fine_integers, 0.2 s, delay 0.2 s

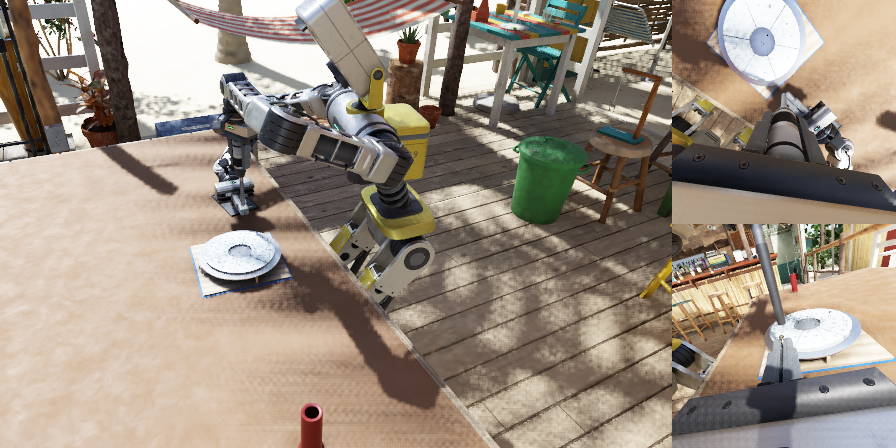R 380 -33 80, -14 98 -12, 99 14 0, 2. L 381 -15 242, 0 0 -100, 62 -78 0, 33. Base. Camera 498 1232 873, -25 -79 -55, -96 28 4
37958,-3265,7951,-11838,-13675,-10470,161,38125,-1465,24200,29660,10309,26,3318,0,0,0

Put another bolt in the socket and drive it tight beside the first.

37960,-3330,7945,-11839,-13690,-10472,24,38041,-1668,23999,29658,10311,27,2319,-6,0,-1
